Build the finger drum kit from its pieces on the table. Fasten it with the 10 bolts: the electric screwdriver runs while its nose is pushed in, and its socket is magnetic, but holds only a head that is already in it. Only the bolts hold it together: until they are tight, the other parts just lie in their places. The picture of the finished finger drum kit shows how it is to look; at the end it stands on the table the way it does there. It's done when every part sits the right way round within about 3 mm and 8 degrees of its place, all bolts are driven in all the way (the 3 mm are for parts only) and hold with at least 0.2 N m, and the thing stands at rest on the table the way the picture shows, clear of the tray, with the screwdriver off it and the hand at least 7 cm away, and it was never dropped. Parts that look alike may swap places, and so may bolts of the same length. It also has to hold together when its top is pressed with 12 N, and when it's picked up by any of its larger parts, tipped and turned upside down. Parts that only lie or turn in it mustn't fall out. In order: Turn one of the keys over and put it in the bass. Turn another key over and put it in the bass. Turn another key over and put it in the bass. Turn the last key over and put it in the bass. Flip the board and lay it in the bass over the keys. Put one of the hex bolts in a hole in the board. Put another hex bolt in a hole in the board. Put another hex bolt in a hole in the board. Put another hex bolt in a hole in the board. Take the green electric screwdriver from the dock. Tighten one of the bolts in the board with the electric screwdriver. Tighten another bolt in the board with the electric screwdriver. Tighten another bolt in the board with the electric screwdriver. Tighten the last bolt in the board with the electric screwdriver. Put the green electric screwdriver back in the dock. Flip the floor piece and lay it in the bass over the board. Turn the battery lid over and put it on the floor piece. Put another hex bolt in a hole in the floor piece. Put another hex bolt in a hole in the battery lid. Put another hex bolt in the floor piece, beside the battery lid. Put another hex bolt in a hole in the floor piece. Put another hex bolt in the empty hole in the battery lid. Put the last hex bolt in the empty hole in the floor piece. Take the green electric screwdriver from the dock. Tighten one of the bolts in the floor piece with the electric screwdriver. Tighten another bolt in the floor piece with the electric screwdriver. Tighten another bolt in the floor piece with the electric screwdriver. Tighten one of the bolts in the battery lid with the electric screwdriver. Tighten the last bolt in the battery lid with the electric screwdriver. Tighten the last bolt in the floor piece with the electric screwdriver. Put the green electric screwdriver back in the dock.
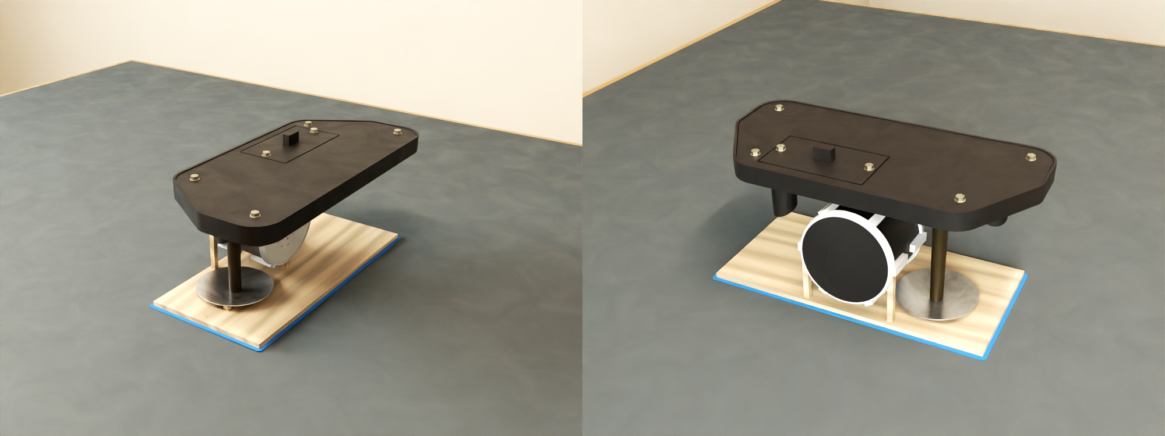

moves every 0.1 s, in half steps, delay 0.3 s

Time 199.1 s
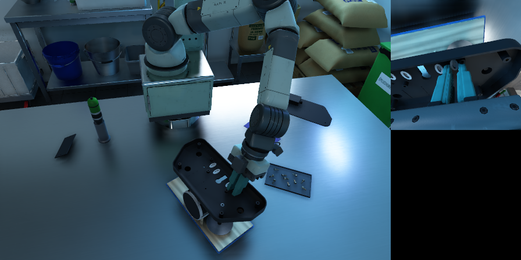C544 R531663353472593477559498419012e555562433

R501490502506500492500
R503494503511500488500e480480480
R503498503511500485500
R503500503513498484500
R502498506513500484500
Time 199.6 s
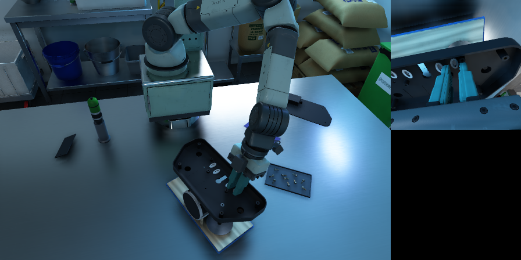C544 R531662353475594479559498419016e553559432

R504500505514500486500
R504500505514500486500
R503500503513500484500
R503498503511500485500
R503498503509500489500
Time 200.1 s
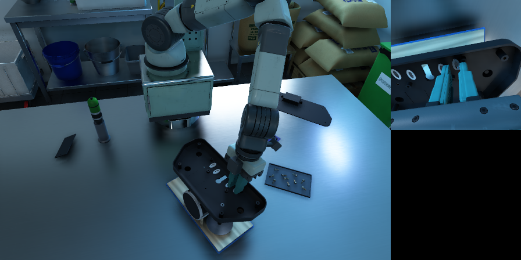C544 R532661354487599489559499419016e546554424

R503498503506500492500
hold
hold
R500500500500500500484
hold
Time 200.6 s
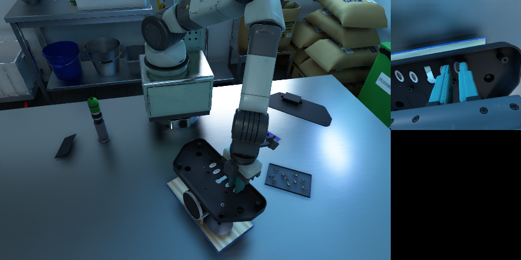C544 R533661355499600500559500419016e540551418

hold
hold
hold
R500506500
R500512500
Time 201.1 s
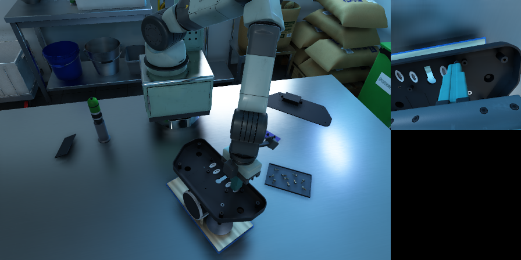C544 R533661355500600500559500419000e539551418

R500514500
R500514500
R498512501
R498514501
R498518501
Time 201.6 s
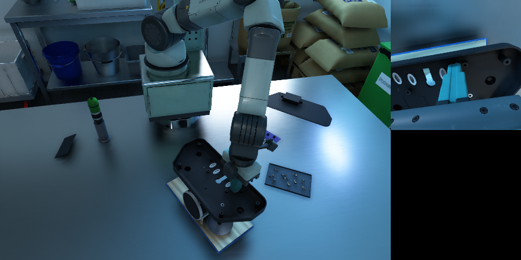C544 R533663355500600500559500419000e539552417

R500520503
R500520503
hold
hold
hold
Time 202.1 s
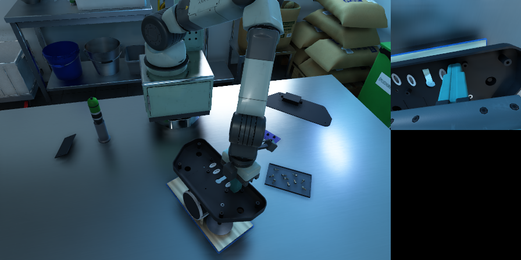C544 R533664355501600500559500419000e539552417

R500520503501500502500
hold
hold
R498520501
R498522501
R498524501
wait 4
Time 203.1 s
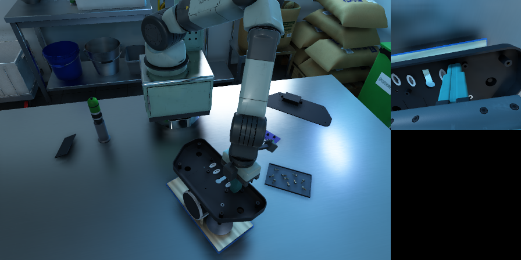C544 R533664355500600500559500419000e539552417

hold
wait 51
R498514501
R498494501
R501468510503490500500
R511438528507472496500
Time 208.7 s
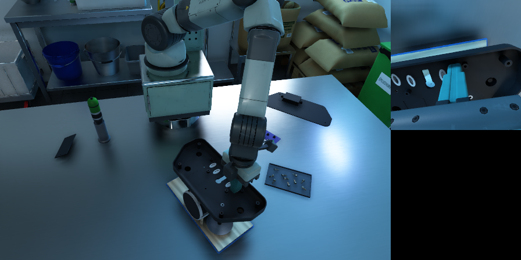C544 R533664355500600500559500419000e539552417

R522426544512458492500e480442535
R527432556513448491500
R528442560516442491514
R529448562518440493507
R527452563518438493511
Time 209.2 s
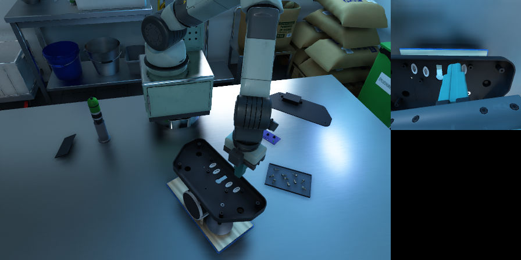C544 R536651362503600507576502435000e536544422

R525456563517440496500
R523460562517442499520
R525466563518440500500e502486524
R522474563520440502518
R523478562518442503500
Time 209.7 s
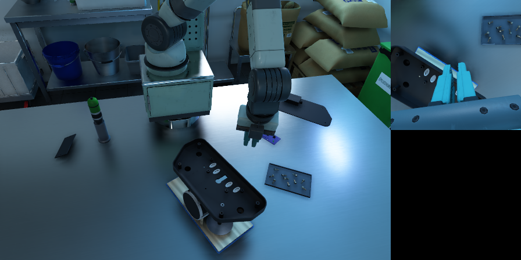C544 R543638379500597523599503487017e530532429

R524482559517442504519
R524488559516440507500
R522492557516440510511
R521496556515442511500
R521502553513442512504e533516532
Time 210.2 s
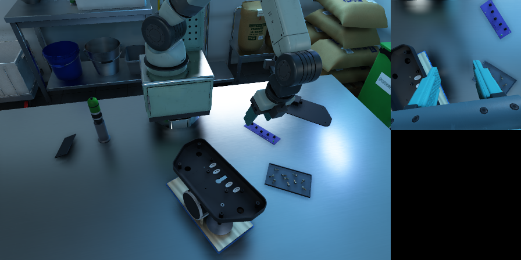C544 R549632394484593533593503537056e531530435

R524510553512440514500
R524516553510440515500
R523522549509442516500
R527532548507440518500
R525542545504442517500
